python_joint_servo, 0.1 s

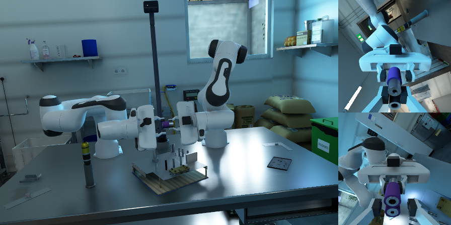R joints -57 90 87 134 8 14 -40, 553 -21 291, 0 100 0, 49 0 -87, 42. L joints -30 22 51 127 94 66 -85, 555 20 296, 0 -100 0, 50 0 -87, 17. Camera 1630 -83 572, -98 9 -20, 10 99 -6
right.servo_j([-1.002, 1.569, 1.514, 2.336, 0.139, 0.249, -0.702])
right.gripper.move(0.042)
left.servo_j([-0.531, 0.390, 0.883, 2.214, 1.640, 1.144, -1.478])
left.gripper.move(0.017)

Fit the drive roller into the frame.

right.servo_j([-1.002, 1.570, 1.514, 2.336, 0.139, 0.248, -0.702])
right.gripper.move(0.002)
left.gripper.move(0.000)
